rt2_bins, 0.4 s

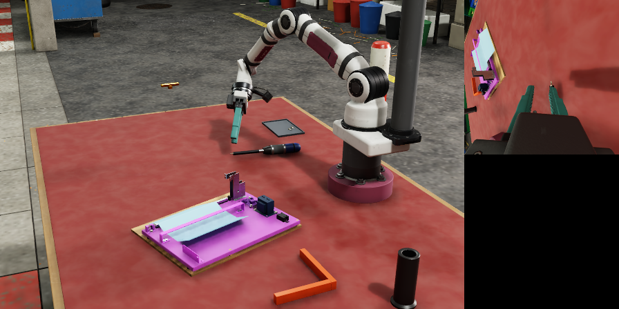R 232 -338 822, 40 58 -72, -29 -66 -69, 26. Camera 795 1218 1456, -31 -87 -38, -94 34 -2

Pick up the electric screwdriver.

0 111 134 138 177 153 54 141
